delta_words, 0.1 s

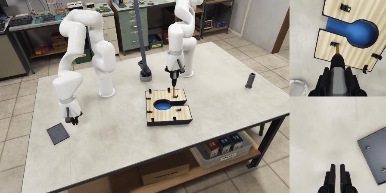R -464 838 809, 3 99 -10, -98 1 -17, 8. L 147 695 1038, 0 100 1, -95 0 -32, 29. Camera 923, -4 64 77, 100 6 0

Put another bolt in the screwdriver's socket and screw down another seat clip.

R left 41 down 4 near 13 tipaway 3 cw 14 open 1 L down 4 away 1 tipaway 0 close 28
